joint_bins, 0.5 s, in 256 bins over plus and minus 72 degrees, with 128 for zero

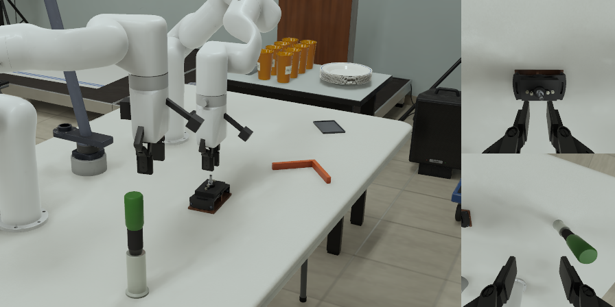R joints 91 -62 -63 121 -52 95 25, 465 -358 262, 0 0 -100, 26 -97 0, 64. L joints 153 -45 -97 119 -51 65 87, 404 -7 121, -1 0 -100, 12 -99 0, 26. Camera 1199 -1410 786, -43 82 -37, 88 47 2

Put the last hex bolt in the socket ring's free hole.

121 131 123 116 127 130 131 182 128 128 128 128 128 128 128 74
